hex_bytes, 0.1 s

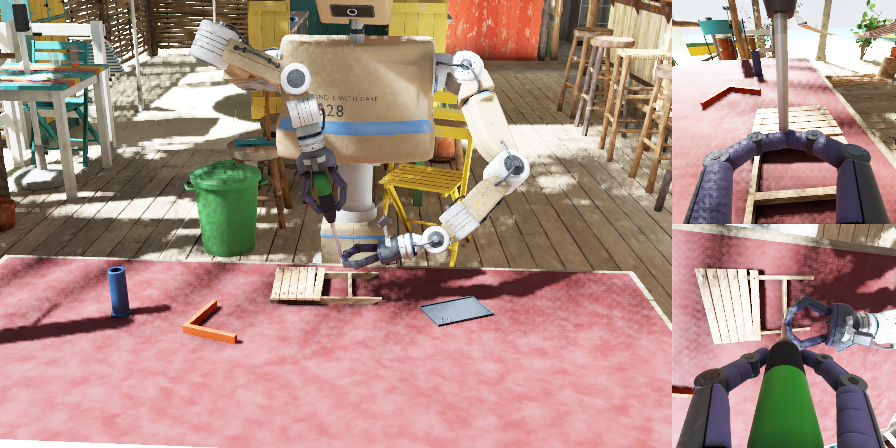R -16 598 1594, 23 97 -4, 97 -24 -6, 28, tips 0 -22 145, 0 23 146. L 15 733 1589, -97 25 5, 5 0 100, 0, tips 0 7 131, 0 -5 129. Base. Camera 828, 0 37 93, 100 0 0

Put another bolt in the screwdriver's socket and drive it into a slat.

7FF8037F4800800800E56800800800800800800800800800800800800FFF80080080080080F7FF800800800
